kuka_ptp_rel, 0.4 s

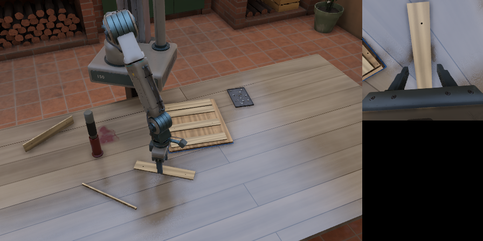R joints -25 60 15 96 -29 28 -32, 489 307 37, 0 0 -100, 100 0 0, 63. Torso joints 604. Base. Camera 1377 596 1097, -73 -17 -66, -23 97 0

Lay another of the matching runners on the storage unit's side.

PTP_REL {A1 -0.36, A2 1.81, A3 -0.66, A4 -0.89, A5 -0.10, A6 -0.54, A7 0.44}
